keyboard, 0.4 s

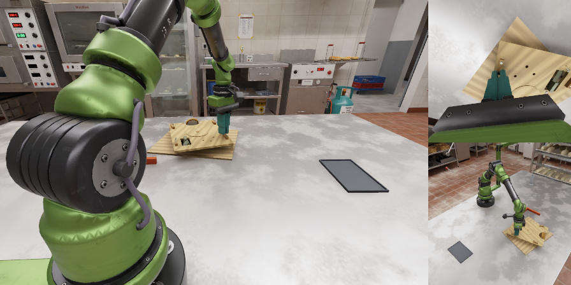R 29 256 647, 1 100 0, -78 1 -62, 5. Camera 314, -1 43 90, 100 1 0

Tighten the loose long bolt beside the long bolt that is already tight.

> d3 w1 e33 z2
